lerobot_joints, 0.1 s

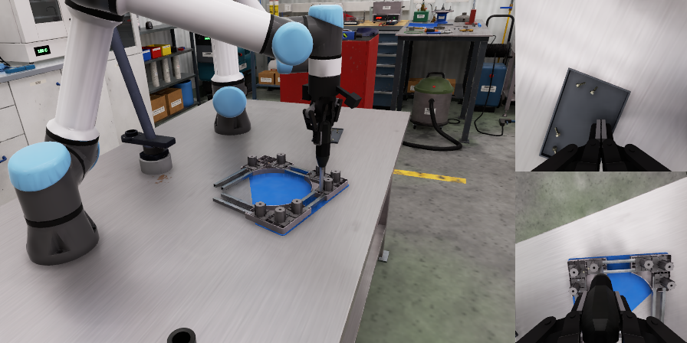R joints 29 22 88 110 89 49, 549 2 942, 0 1 -100, -34 -94 -1, 34. L joints -28 -1 143 142 87 -92, 423 448 799, 4 -5 -100, -90 -44 -1, 0. Camera 791 -895 1283, -39 81 -43, 91 41 -4
{"right_j1.pos": 28.6, "right_j2.pos": 22.4, "right_j3.pos": 87.6, "right_j4.pos": 110.3, "right_j5.pos": 89.4, "right_j6.pos": 48.6, "right_grip.pos": 40, "left_j1.pos": -28.0, "left_j2.pos": -1.4, "left_j3.pos": 143.5, "left_j4.pos": 142.2, "left_j5.pos": 87.0, "left_j6.pos": -91.8, "left_grip.pos": 0}

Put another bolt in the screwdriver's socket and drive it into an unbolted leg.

{"right_j1.pos": 28.5, "right_j2.pos": 22.3, "right_j3.pos": 87.6, "right_j4.pos": 110.1, "right_j5.pos": 89.1, "right_j6.pos": 48.5, "right_grip.pos": 29, "left_j1.pos": -28.0, "left_j2.pos": -1.3, "left_j3.pos": 143.5, "left_j4.pos": 142.2, "left_j5.pos": 87.0, "left_j6.pos": -91.8, "left_grip.pos": 0}
